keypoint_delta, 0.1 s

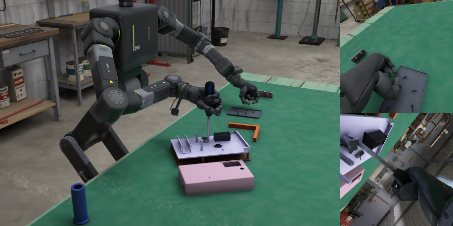R 154 537 1370, 27 10 -96, 95 14 28, 0, tips 16 48 122, 23 59 124, 5 52 124, -10 37 75, -23 36 73. L 378 685 1825, 13 93 -33, -93 -1 -38, 2, tips 17 -35 107, 18 -60 108, 7 -44 74, -10 -40 66, -22 -39 60. Base. Camera 719, 0 37 93, 100 1 0

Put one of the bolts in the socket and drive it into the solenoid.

R500499495496501500505502502t500505498i499498500m500497498r500504491l501503487 L500500500t500500500i500500500m500500500r500500500l500500500 B500500500
